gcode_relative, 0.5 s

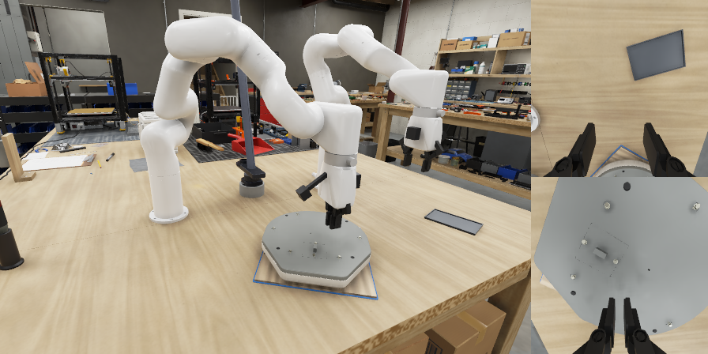R 469 28 111, 0 1 -100, -99 10 0, 11. L 391 419 191, 0 1 -100, 100 0 0, 60. Camera 978 -419 456, -84 41 -34, 43 90 2

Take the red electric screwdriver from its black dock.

T1 G91 G1 X-39.3 Y-101.7 Z23.4 A-0.1 B-0.1 C-9.1 S51.0
